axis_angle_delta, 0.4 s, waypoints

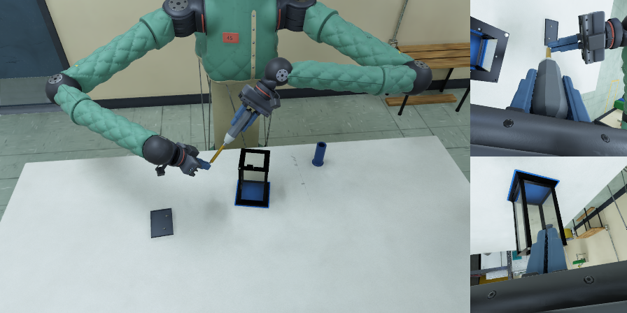R 690 -174 208, -30 64 -71, -90 -43 0, 2. L 636 -55 333, 29 -61 -73, -10 -78 61, 32. Base. Camera 1534 -140 1114, -69 5 -72, 8 100 -1

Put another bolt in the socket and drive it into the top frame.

right position: -0.2 0.4 0.1; rotation: 0.15 -0.53 0.83 0.7; gripper: 0.0
left position: 0.0 0.1 0.1; rotation: -0.87 -0.49 0.05 0.2; gripper: 1.8
base: 0.0 0.0 0.0
